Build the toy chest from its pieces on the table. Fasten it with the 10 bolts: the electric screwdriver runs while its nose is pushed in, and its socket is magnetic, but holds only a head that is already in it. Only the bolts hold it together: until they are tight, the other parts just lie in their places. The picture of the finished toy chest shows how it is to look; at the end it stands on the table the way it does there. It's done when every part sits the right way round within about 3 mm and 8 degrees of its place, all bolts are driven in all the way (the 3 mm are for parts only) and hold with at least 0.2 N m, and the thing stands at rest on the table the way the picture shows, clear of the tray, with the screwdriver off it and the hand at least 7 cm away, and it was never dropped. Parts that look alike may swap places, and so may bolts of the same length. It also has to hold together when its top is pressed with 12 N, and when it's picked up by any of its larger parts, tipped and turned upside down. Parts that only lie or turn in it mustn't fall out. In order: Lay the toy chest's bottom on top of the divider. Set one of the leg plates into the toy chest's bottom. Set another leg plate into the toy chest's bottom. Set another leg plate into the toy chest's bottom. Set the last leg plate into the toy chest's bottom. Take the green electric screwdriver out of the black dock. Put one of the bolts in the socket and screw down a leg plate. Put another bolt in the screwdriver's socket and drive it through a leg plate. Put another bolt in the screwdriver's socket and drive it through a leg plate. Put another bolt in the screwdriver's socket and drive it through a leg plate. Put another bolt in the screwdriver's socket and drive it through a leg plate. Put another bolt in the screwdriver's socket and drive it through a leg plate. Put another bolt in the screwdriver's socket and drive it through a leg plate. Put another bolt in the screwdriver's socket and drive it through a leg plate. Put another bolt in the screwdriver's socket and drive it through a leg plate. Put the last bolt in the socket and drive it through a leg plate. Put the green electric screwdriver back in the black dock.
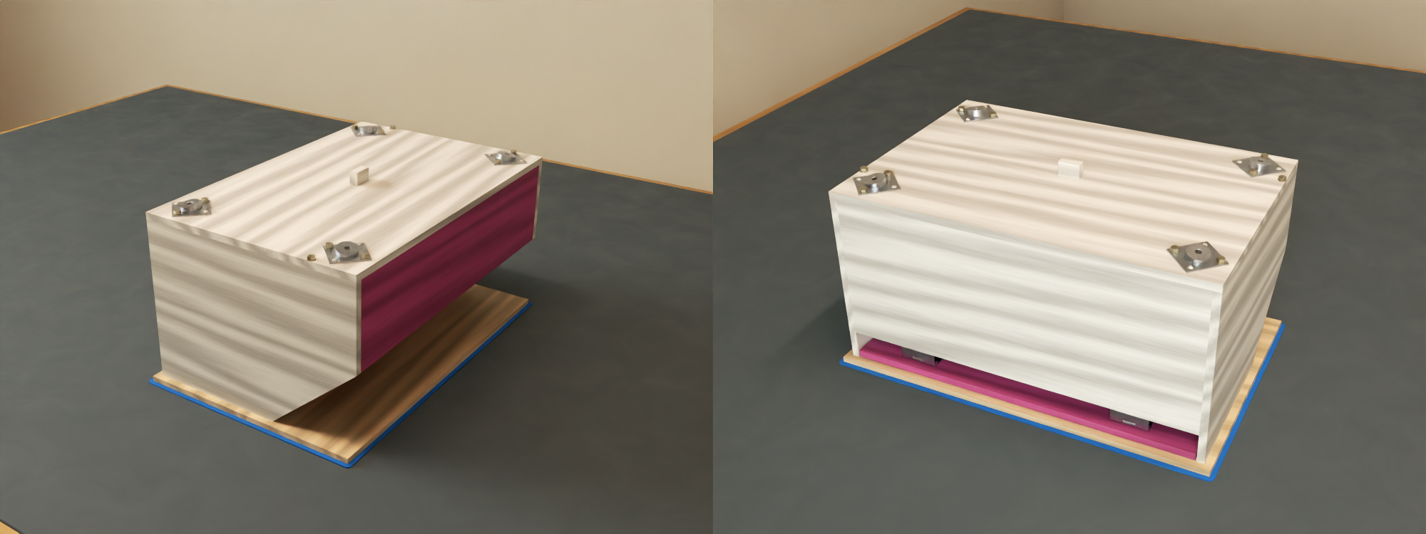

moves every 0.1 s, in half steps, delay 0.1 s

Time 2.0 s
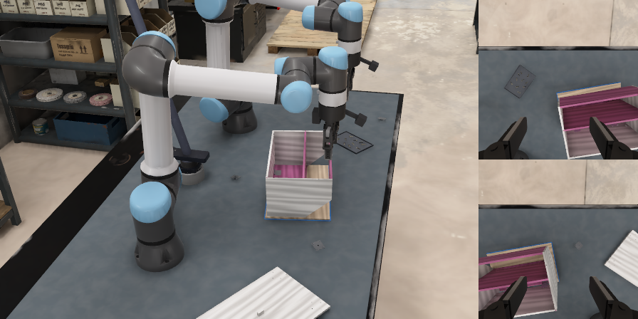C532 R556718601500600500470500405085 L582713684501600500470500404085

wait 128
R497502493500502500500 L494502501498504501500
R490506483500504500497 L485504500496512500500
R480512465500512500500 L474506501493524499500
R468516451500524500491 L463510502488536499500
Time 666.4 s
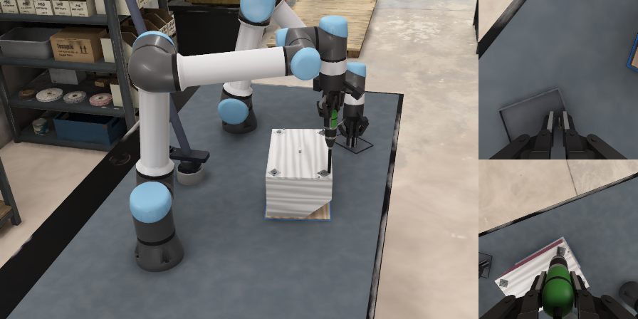C532 R558702618500600500439500420035 L595783720495597477405489473010

hold
R500510500
hold
hold
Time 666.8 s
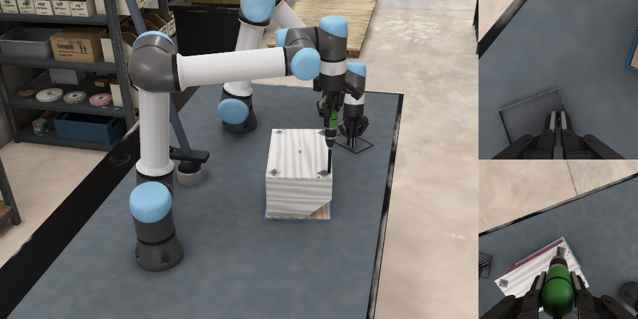C532 R558702618500600500439500420035 L595783720495597477405488473005

R502510499
hold
R500510500
hold
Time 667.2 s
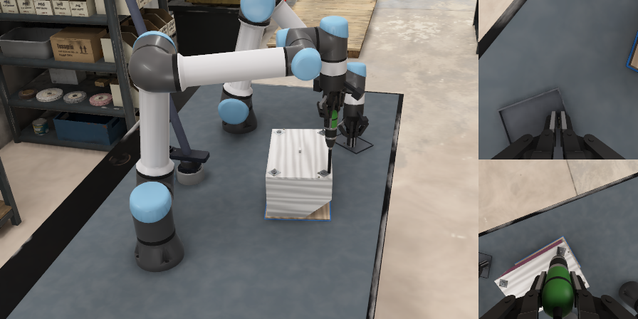C532 R558702618500600500439500420035 L595783720495597477405488473005

hold
hold
R500510500 L501502502504500498500
L499502503507500497500
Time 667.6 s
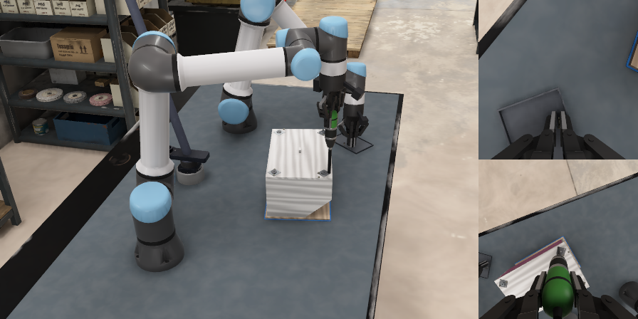C532 R558702618500600500439500420035 L595783720495597477405488473005

L500502504512498497500
R500510500 L501502506517498499500
L501502502522500499500
L502502499522500499500
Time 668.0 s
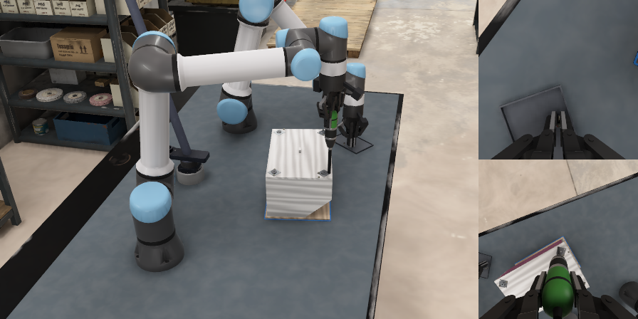C532 R558703618500600500439500420035 L595783721496599487405493471005

L504502498517500499500
R500510500 L504502500513500500500
L504502498
hold
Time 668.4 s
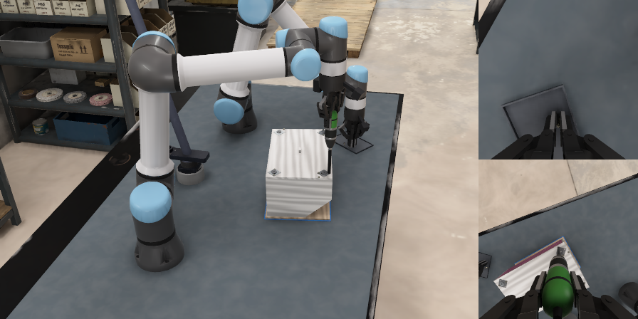C532 R558703618500600500440500420035 L596784721497600499405496470005

L500502496
hold
hold
L502500499
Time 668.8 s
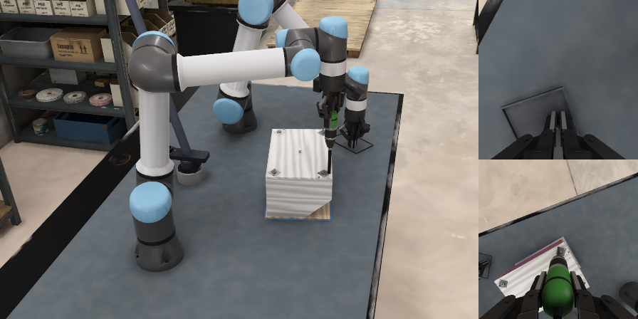C532 R558703618500600500439500420035 L596784720497600499405496470005

hold
hold
hold
hold
